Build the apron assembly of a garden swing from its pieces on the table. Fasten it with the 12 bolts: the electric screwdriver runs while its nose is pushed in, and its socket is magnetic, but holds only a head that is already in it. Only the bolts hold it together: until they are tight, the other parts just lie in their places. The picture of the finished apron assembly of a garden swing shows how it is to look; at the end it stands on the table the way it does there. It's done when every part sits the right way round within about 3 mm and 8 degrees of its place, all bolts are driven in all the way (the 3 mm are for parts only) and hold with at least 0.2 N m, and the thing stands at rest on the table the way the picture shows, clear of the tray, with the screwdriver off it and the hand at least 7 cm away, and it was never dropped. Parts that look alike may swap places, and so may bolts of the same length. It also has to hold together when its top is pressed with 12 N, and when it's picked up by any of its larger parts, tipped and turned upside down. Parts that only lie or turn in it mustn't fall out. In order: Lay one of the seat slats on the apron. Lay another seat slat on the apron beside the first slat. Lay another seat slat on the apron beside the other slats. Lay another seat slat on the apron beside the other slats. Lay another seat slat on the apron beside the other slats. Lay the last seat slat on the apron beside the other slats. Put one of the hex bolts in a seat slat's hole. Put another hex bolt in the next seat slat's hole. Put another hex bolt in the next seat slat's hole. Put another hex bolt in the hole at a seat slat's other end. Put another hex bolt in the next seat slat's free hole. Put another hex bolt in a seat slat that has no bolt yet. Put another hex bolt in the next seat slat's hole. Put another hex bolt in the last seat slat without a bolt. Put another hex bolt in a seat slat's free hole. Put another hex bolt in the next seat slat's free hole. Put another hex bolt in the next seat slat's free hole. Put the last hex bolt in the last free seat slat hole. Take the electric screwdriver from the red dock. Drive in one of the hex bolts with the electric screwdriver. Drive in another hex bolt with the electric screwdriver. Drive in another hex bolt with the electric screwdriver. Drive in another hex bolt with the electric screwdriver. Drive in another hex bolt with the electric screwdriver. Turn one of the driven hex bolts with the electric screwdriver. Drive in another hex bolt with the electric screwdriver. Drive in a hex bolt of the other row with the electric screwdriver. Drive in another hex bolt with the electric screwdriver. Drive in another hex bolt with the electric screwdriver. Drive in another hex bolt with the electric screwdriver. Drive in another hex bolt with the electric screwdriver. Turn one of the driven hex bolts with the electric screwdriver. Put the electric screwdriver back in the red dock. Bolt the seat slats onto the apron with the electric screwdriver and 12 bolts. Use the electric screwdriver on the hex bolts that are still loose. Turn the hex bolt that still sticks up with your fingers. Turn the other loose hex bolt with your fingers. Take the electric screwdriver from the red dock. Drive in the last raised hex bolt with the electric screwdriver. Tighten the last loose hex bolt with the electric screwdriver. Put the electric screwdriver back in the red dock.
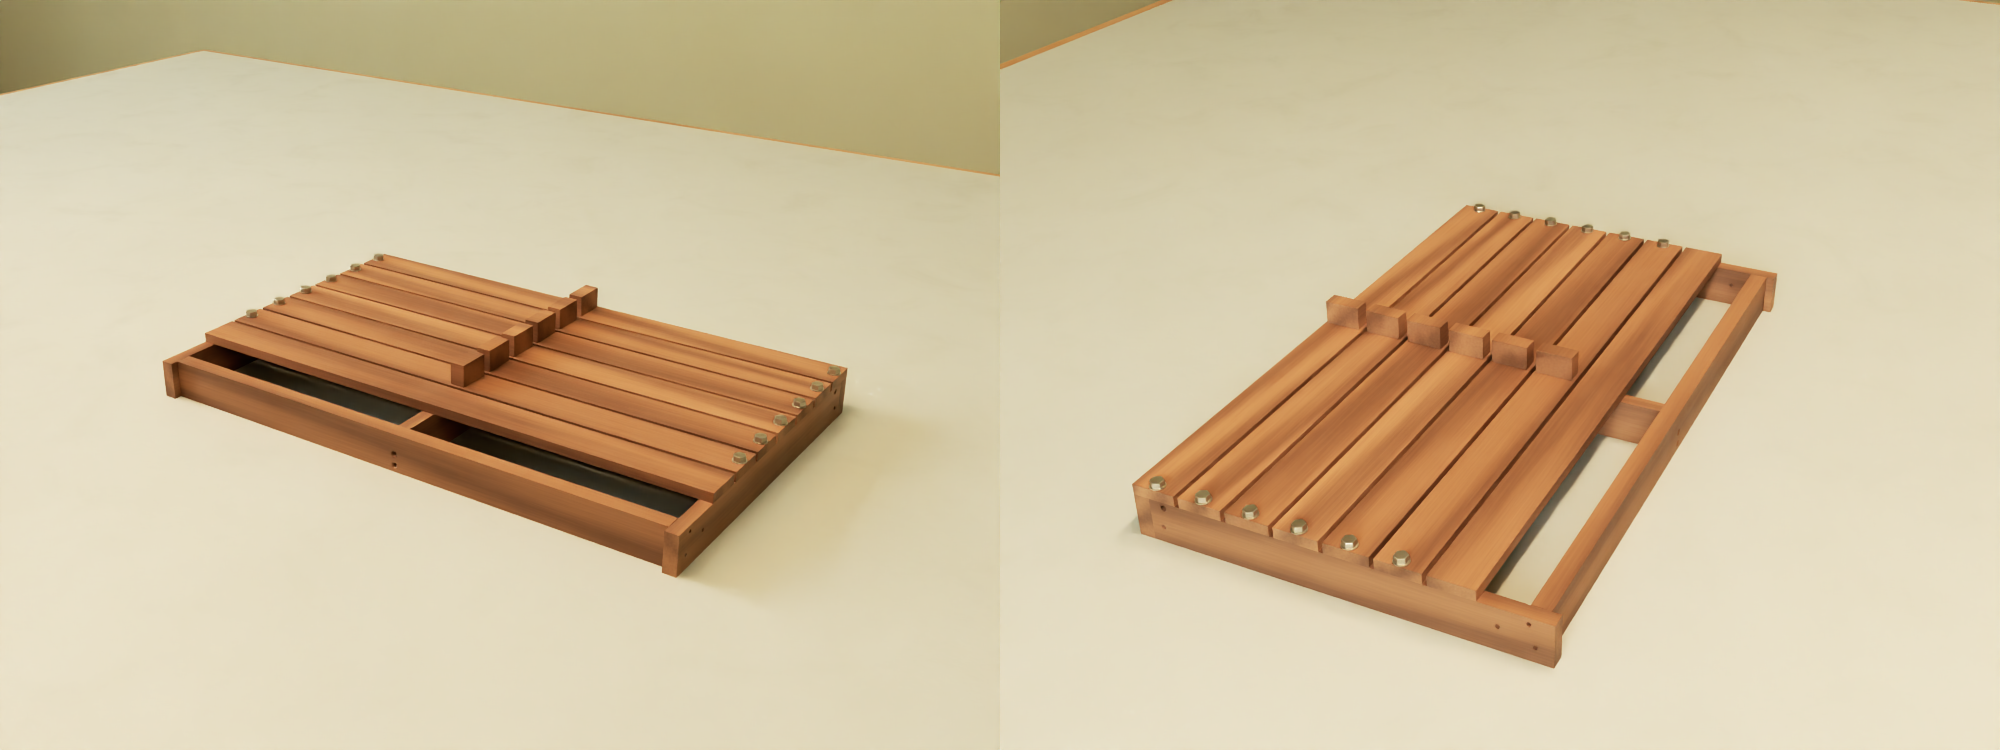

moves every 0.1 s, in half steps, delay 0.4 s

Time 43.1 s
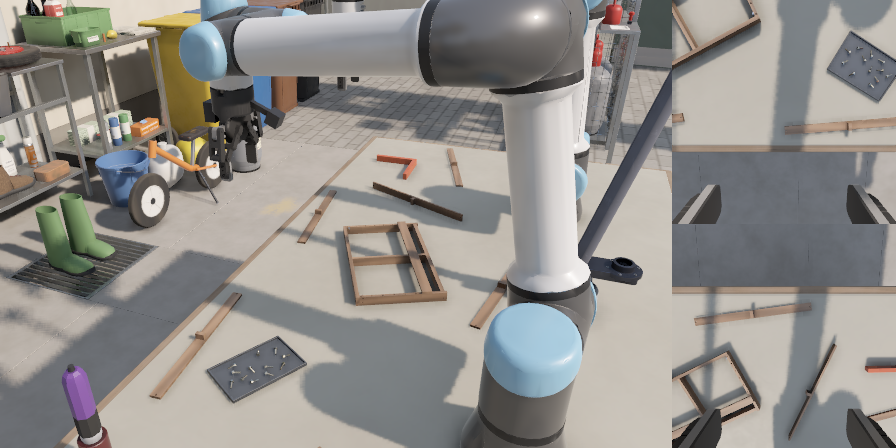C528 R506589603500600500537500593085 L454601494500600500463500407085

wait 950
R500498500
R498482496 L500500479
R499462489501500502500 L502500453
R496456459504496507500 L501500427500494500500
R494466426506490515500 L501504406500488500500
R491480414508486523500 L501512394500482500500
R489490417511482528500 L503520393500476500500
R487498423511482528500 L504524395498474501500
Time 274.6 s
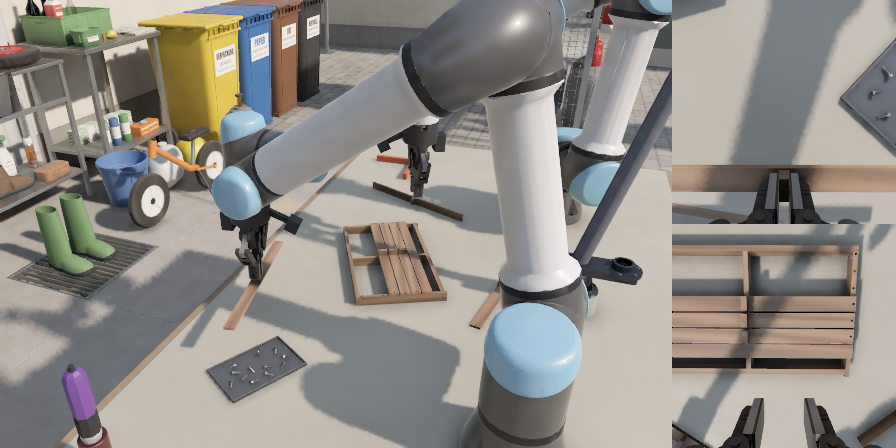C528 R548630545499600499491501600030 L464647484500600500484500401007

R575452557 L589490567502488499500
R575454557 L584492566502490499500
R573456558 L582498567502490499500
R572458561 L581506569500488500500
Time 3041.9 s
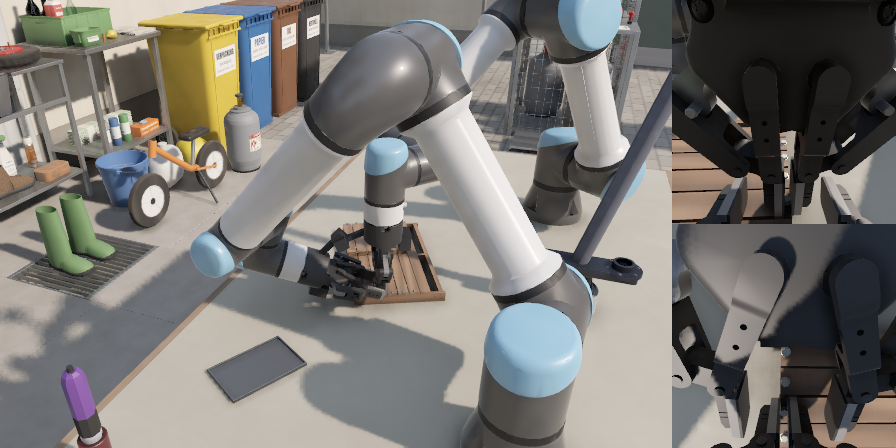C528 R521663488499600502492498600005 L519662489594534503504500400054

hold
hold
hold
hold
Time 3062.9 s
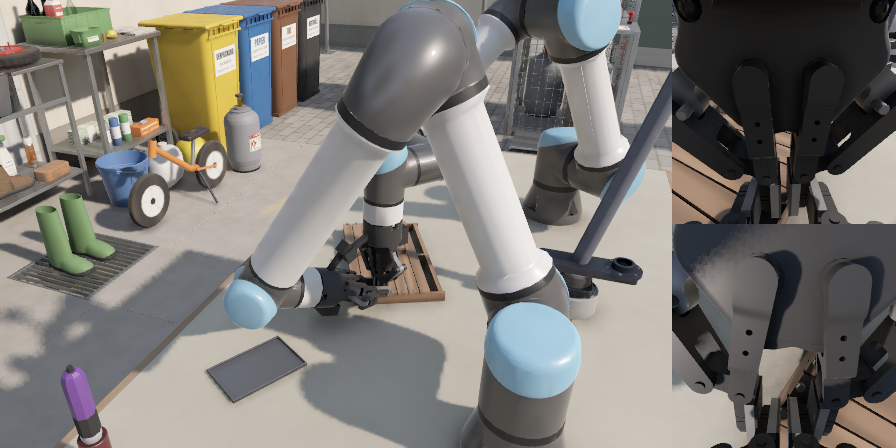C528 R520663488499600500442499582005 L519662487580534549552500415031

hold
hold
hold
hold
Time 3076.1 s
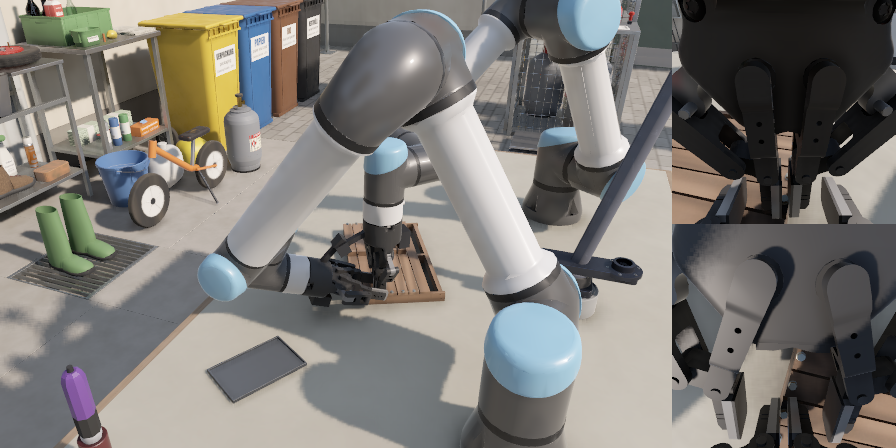C528 R520663488498600500469499595005 L519662488591534526527500404054

R505536502499506498500
R505534502501508497500
hold
hold
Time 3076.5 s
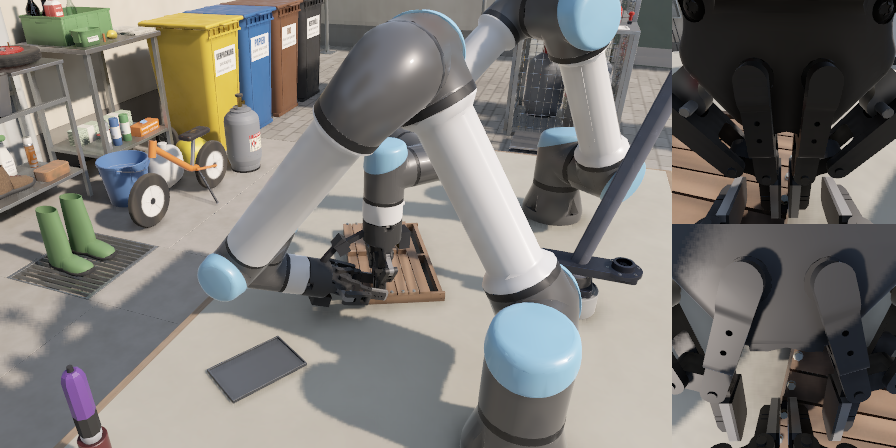C528 R520663488499600500473499596005 L519662488591534526527500404054

hold
hold
hold
hold
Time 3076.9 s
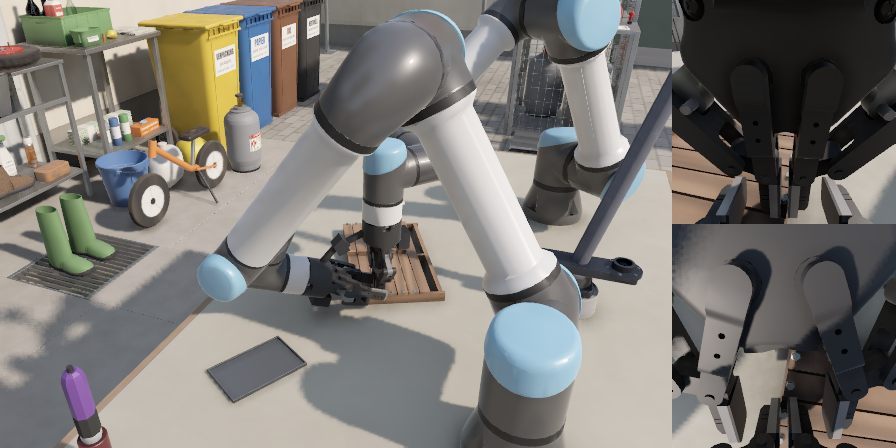C528 R520663488499600501476499597005 L519662488591534526527500404054

hold
hold
hold
hold
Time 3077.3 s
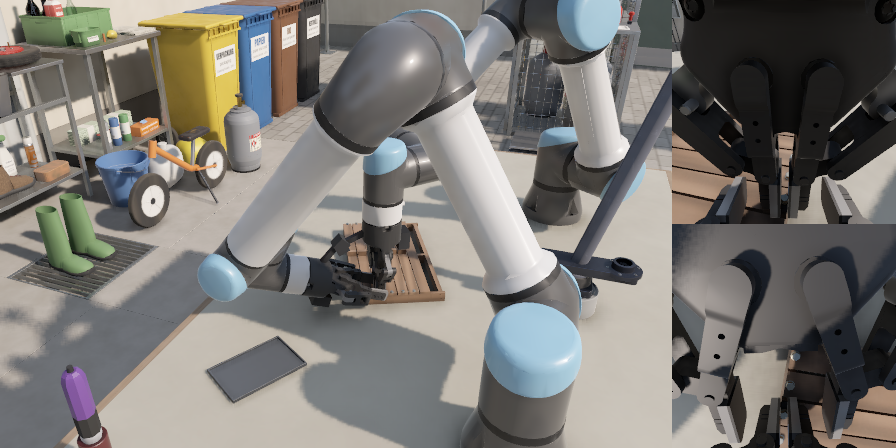C528 R520663488499600501476499597005 L519662488591534526527500404054

hold
hold
hold
R507536501
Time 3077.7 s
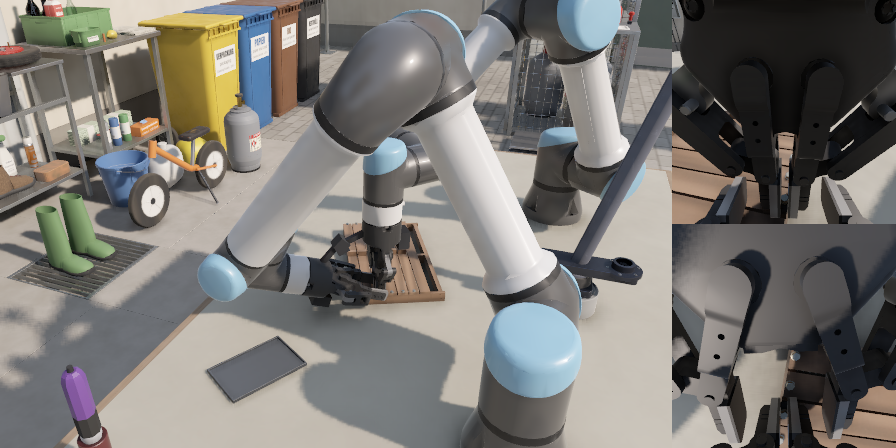C528 R520663488499600501476499597005 L519662488591534526527500404054

L500498500500496500500
L499498498500494500500
L496498497500492500500
L496498497499490498500
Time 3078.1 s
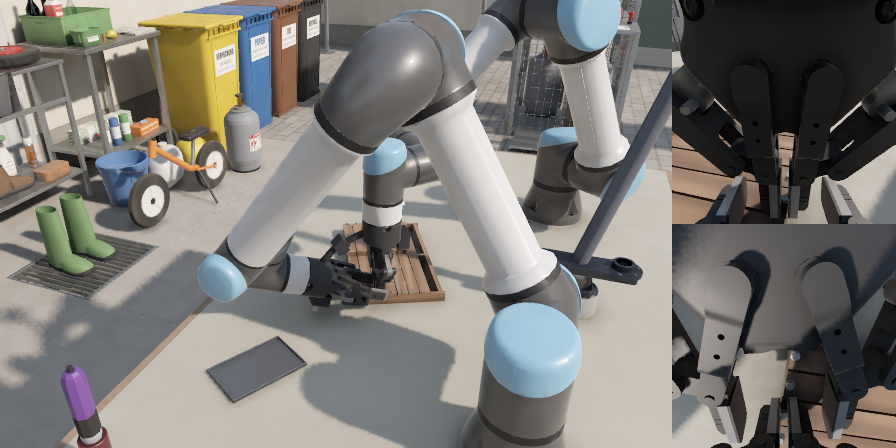C528 R520663488499600501476499597005 L519662488591534526527500404054

L497498499499492498500
hold
hold
hold
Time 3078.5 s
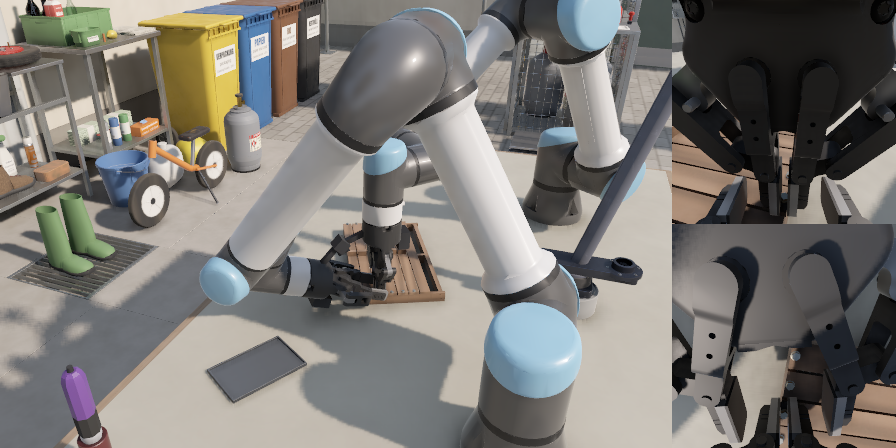C528 R520663488499600501476499597005 L519662488589534531533501406054

hold
hold
hold
hold
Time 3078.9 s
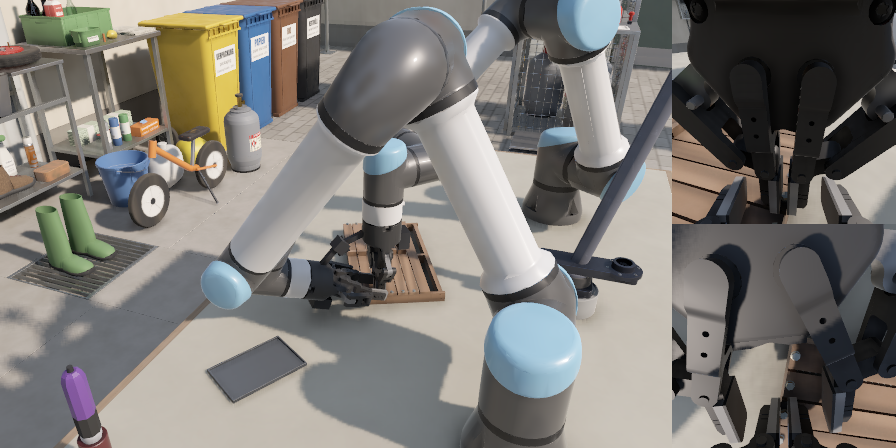C528 R520663488499600501476499597005 L518662488588534533534501406054

hold
hold
L500498500500500500460
L500498500500500500460
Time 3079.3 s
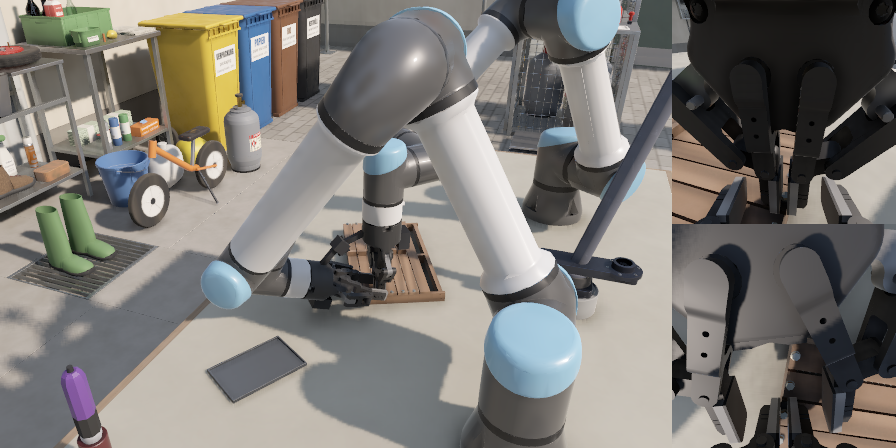C528 R520663488499600501477499597005 L518662488588534532534501406054

L500498500497500499460
L500498500497500499466
hold
hold
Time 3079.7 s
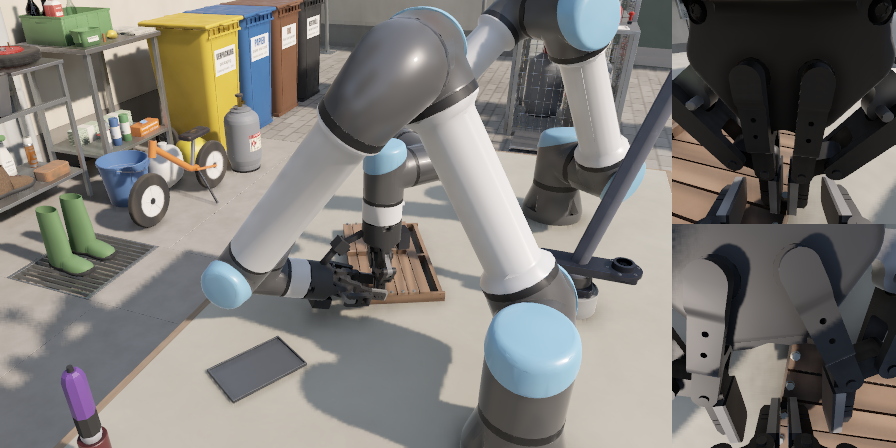C528 R520663488499600501477499597005 L518662488588534533534501406033

hold
hold
hold
hold
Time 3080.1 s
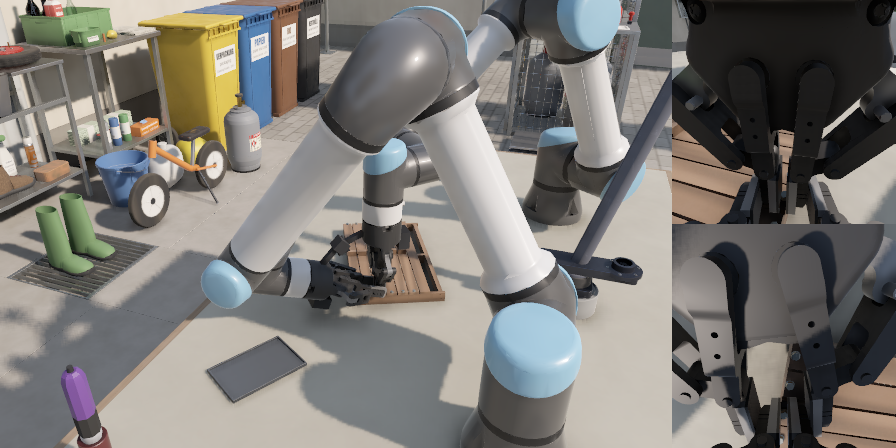C528 R520663488499600501477499597005 L518662488588534532534501406032

hold
hold
hold
hold
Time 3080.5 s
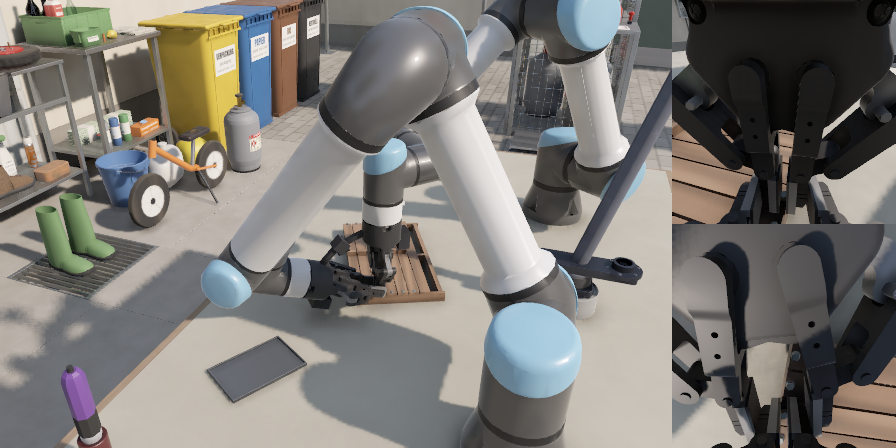C528 R520663488499600501477499597005 L518662488588534532534500406032

hold
hold
hold
hold
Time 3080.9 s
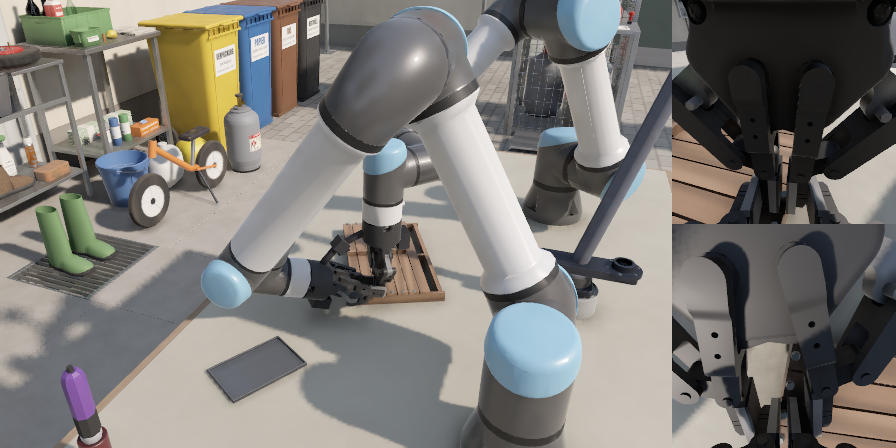C528 R520663488499600501477499597005 L518662488588534532534500406032

hold
hold
hold
hold
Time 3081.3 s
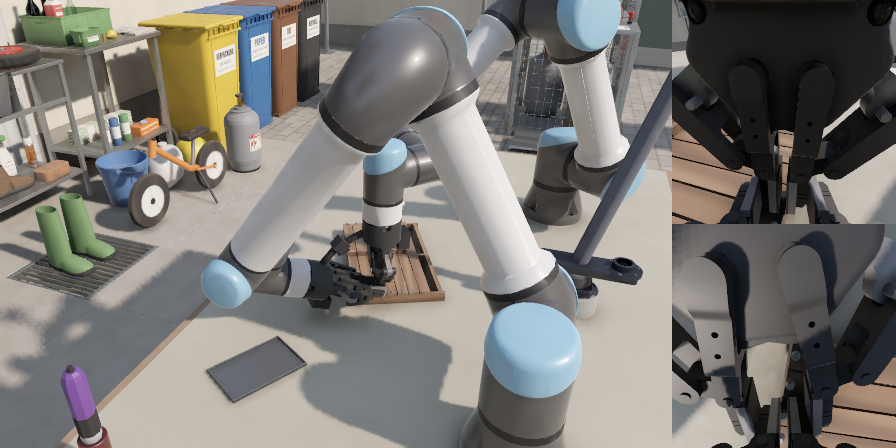C528 R520663488499600501477499597005 L518662488588534532534500406032

hold
hold
hold
hold
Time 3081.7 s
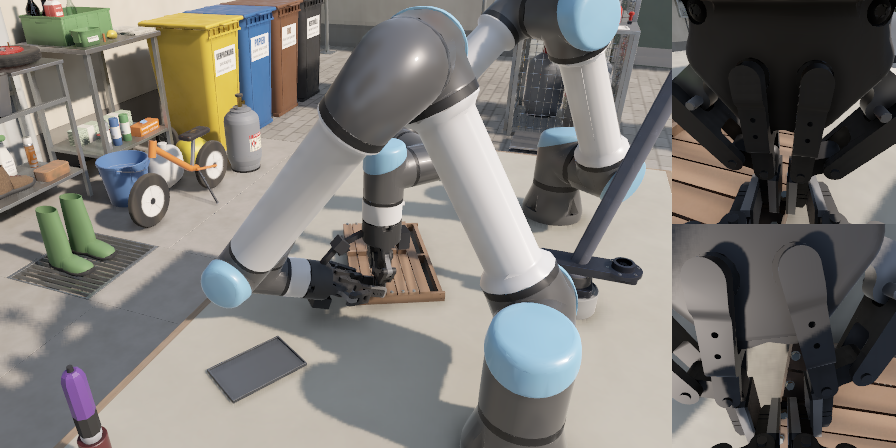C528 R520663488499600501477499597005 L518662488588534532534500406032

hold
hold
hold
hold
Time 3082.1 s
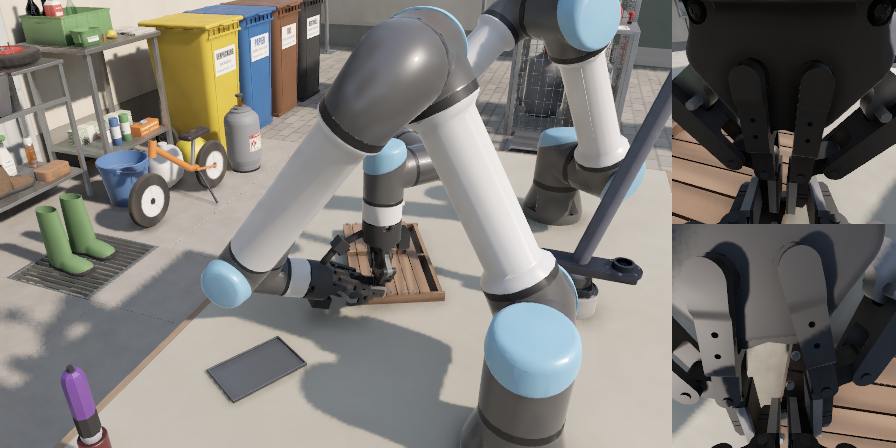C528 R520663488499600501477499597005 L518662488588534532534500406032

hold
hold
hold
hold
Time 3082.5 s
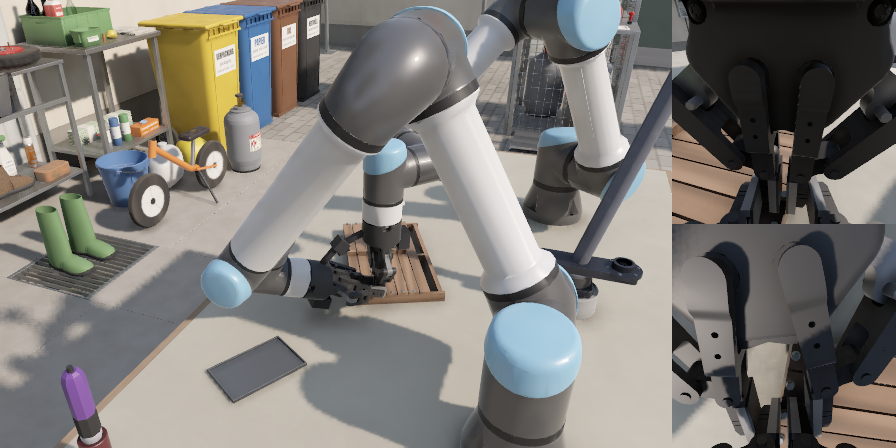C528 R520663488499600501477499597005 L518662488588534532534500406032

hold
hold
hold
hold
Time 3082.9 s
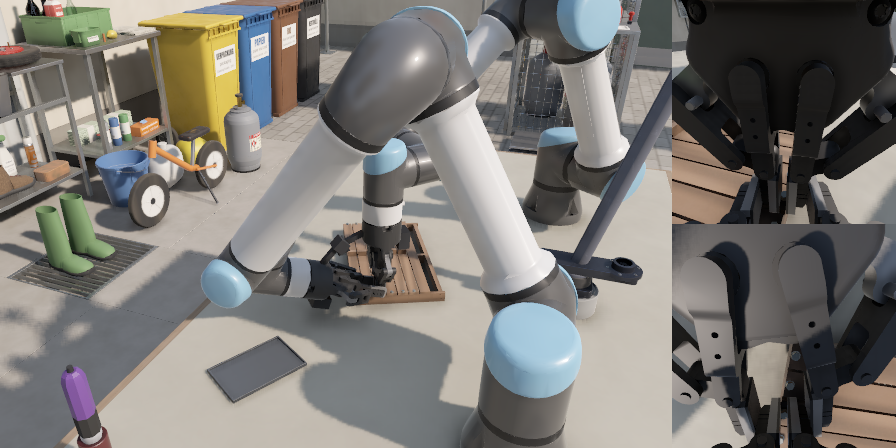C528 R520663488499600501477499597005 L518662488588534532534500406032

hold
hold
hold
hold
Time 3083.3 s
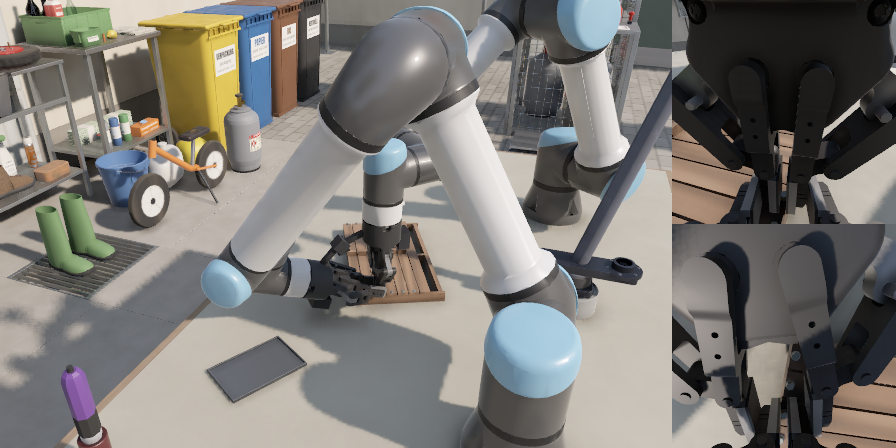C528 R520663488499600501477499597005 L518662488588534532534500406032

hold
hold
hold
hold
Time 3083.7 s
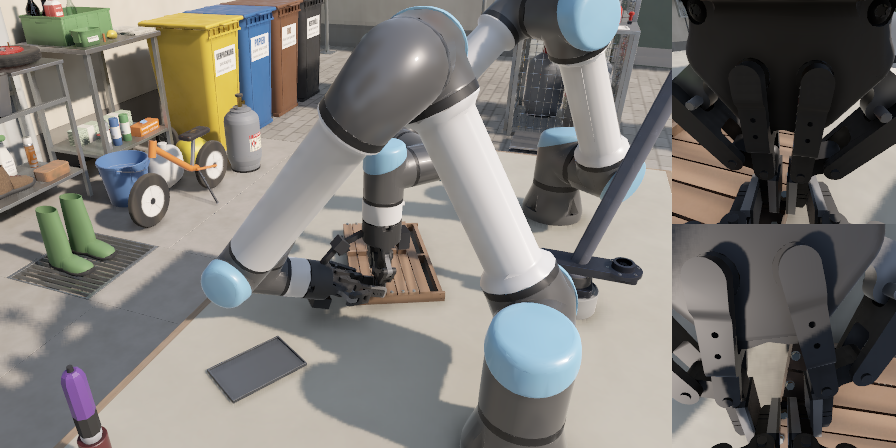C528 R520663488499600501477499597005 L518662488588534532534500406031

hold
hold
hold
hold
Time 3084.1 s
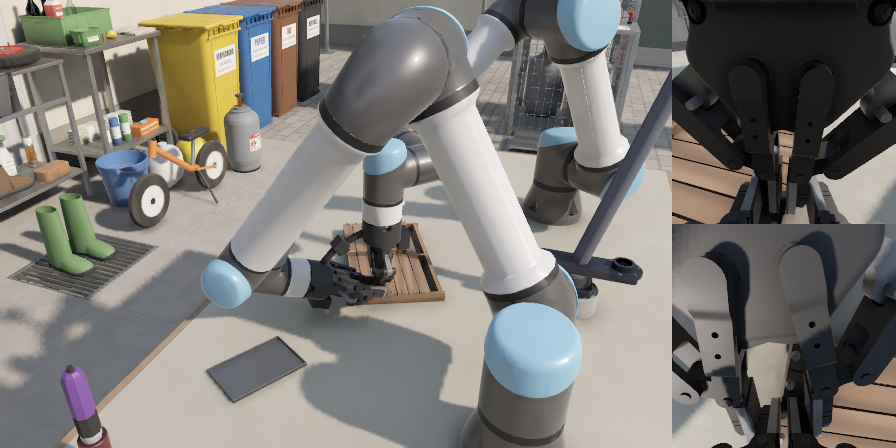C528 R520663488499600501477499597005 L518662488588534532534500406031

hold
hold
hold
hold
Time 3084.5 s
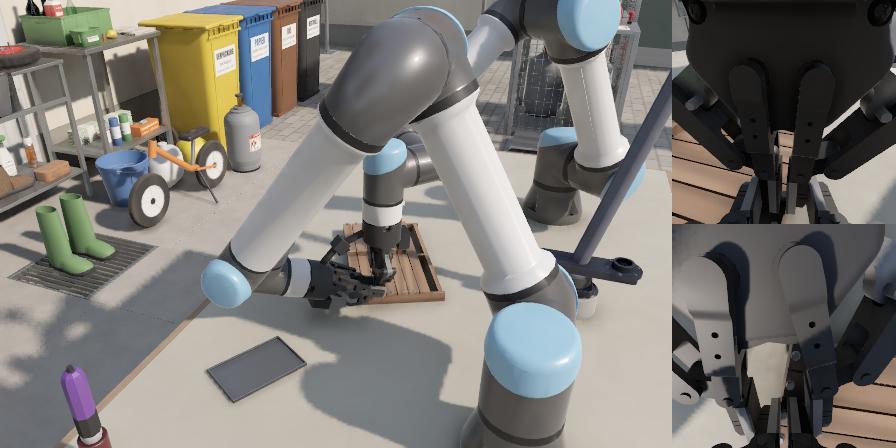C528 R520663488499600501476499597005 L518662488588534532534500406031

hold
hold
hold
hold
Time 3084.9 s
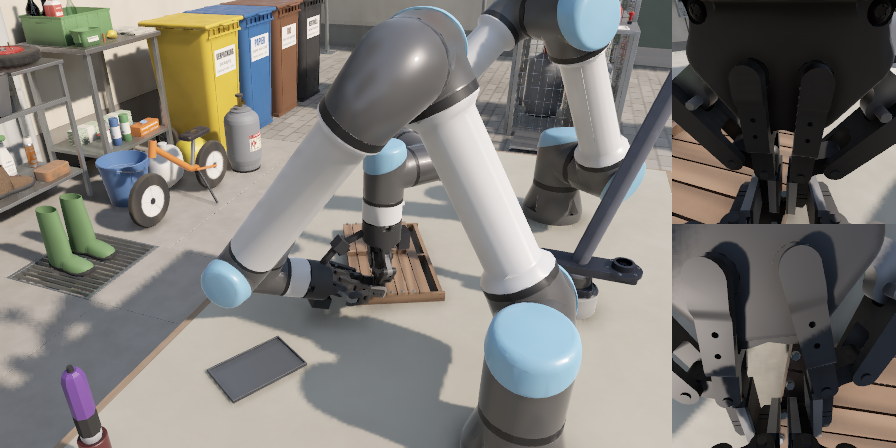C528 R520663488499600501476499597005 L518662488588534532534500406031

hold
hold
hold
hold
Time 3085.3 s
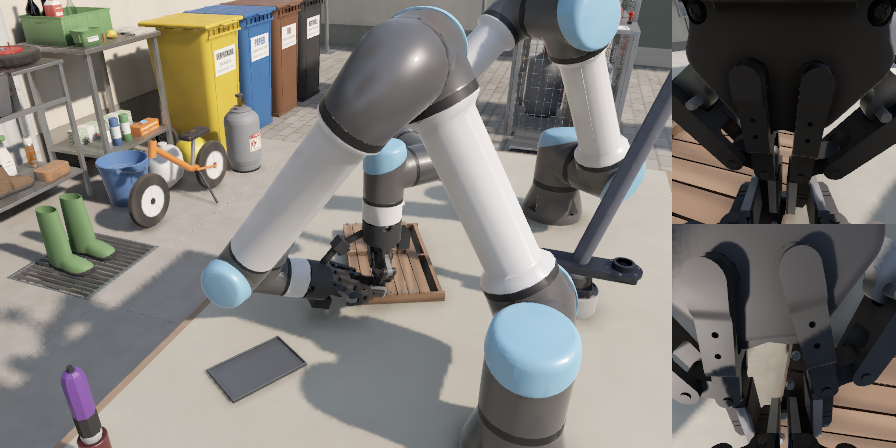C528 R520663488499600501477499597005 L518662488588534532534500406031

hold
R505538502
R505540502
R505540502499498498500
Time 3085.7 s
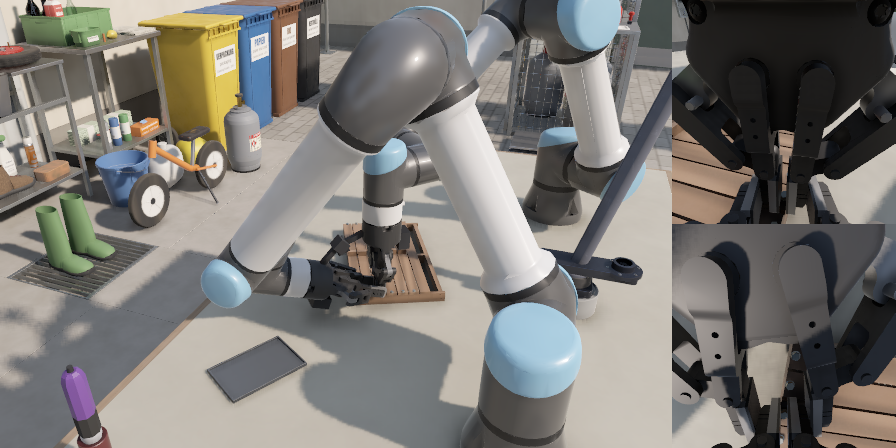C528 R520663488499600501477499597005 L518662488588534532534500406031

hold
hold
R507538501500496500500
hold
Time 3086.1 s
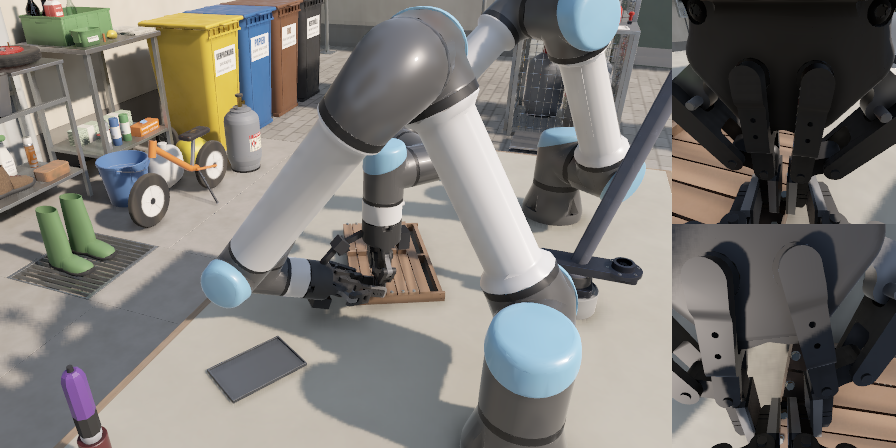C528 R520663488499600501476499597005 L518662488588534532534500406031

R505540502
R505540502499496498500
hold
hold
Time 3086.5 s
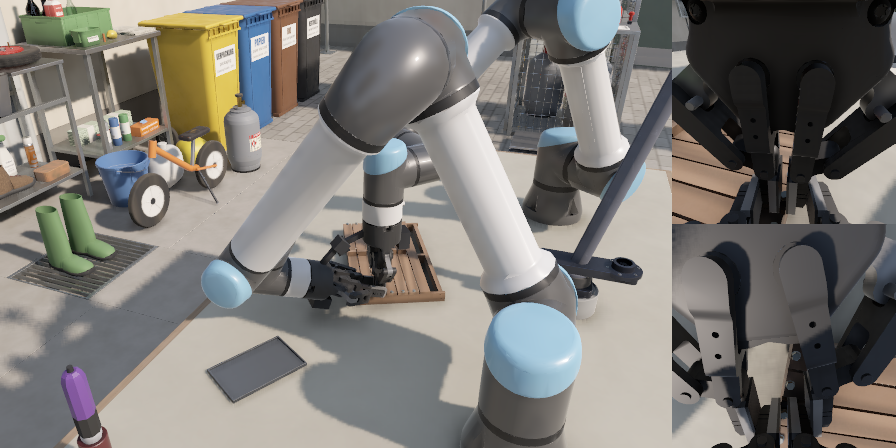C528 R520663488499600501476499597005 L518662488588534532534500406031

hold
R505540502499496498500
R505540502500494500500
hold
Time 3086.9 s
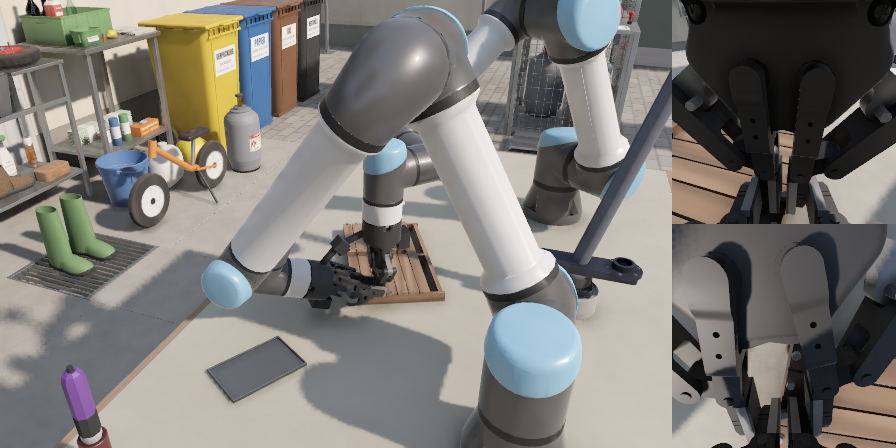C528 R520663488499600501475499597005 L518662488588534532534500406031

hold
hold
R505538502499494498500
hold
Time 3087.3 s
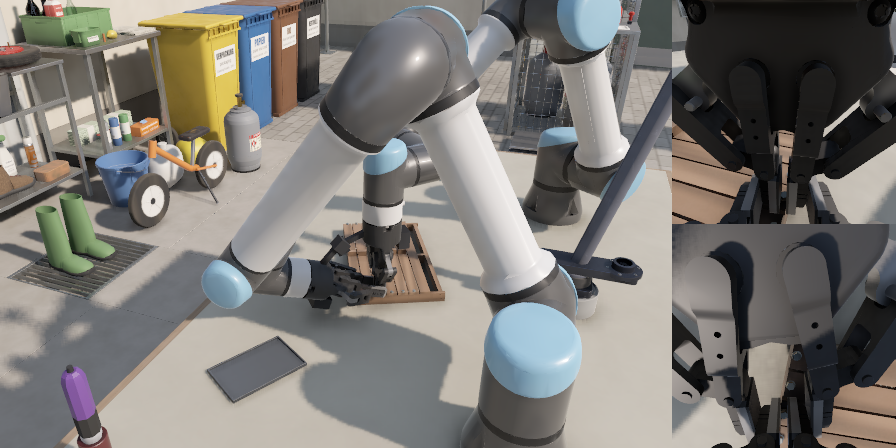C528 R520663488499600501474499597005 L518662488588534533535500406031

R505540502
hold
R505540502500496500500
R505540502500494500500
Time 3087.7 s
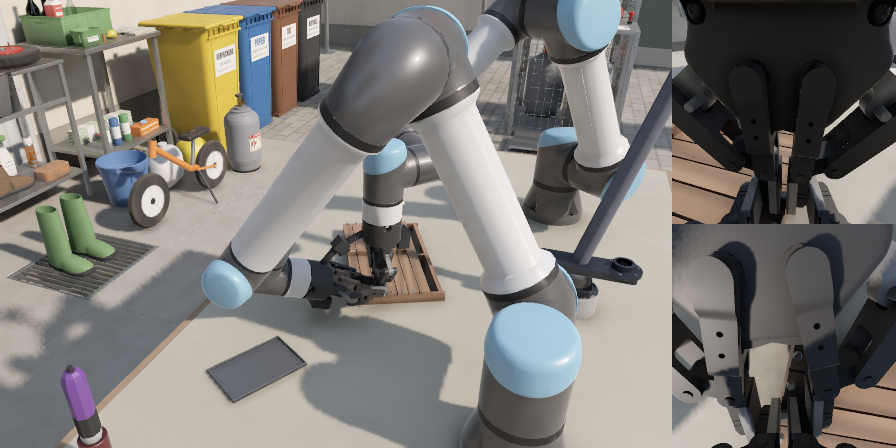C528 R520663488499600501473499596005 L518662488588534533535500406031

R505538502
hold
hold
R505540502
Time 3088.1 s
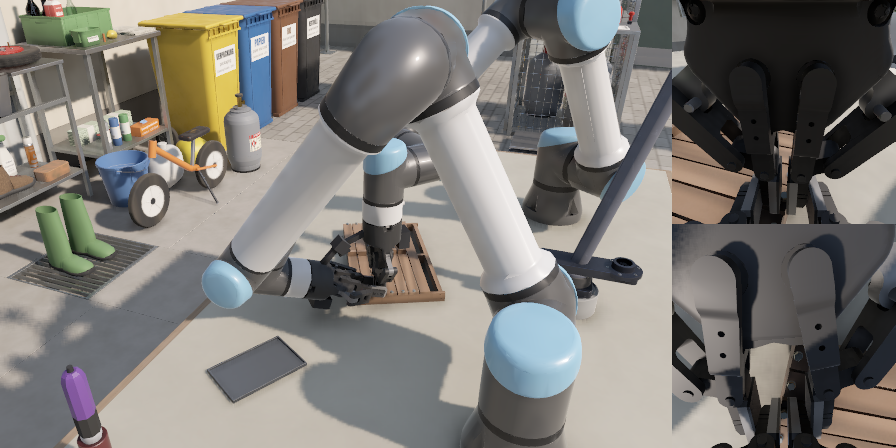C528 R520663488499600501472499596005 L518662488588534533535500406031

R505540502499494498500
R505538502
hold
R505538502500494500500
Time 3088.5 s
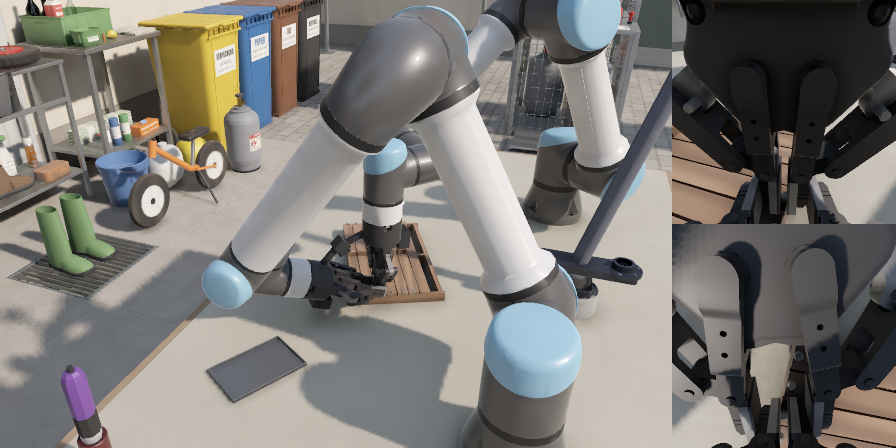C528 R520663488499600501472499596005 L519662488588534533535500406031

R505540502
hold
hold
R505538502500496500500
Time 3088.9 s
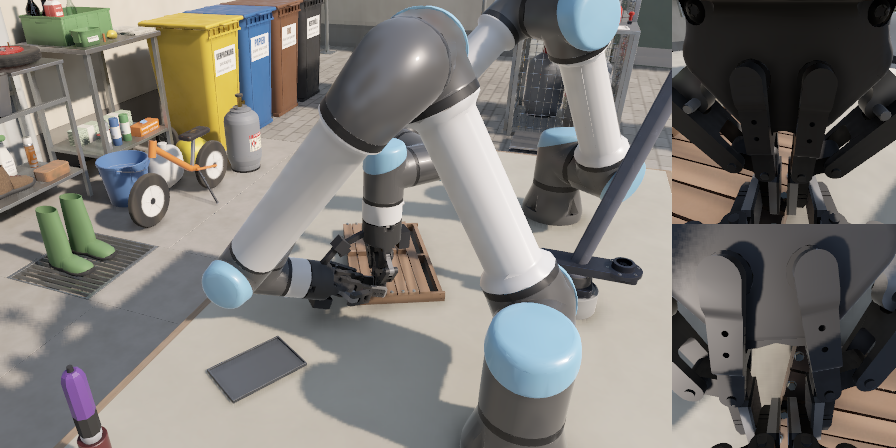C528 R520663488499600501470499596005 L519662488588534533535500406031

L498500501
R505540502500494500500
hold
hold
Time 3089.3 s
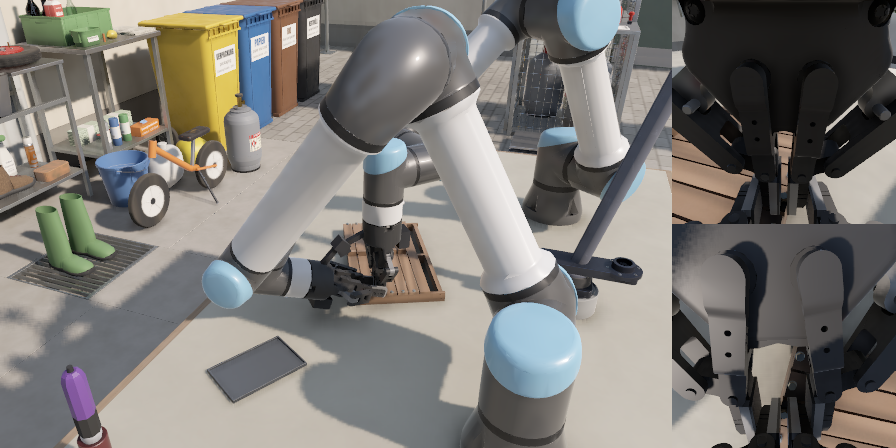C528 R520663488499600500469499595005 L519662488588534533535500406031

hold
R505540502500494500500
R505538502
hold
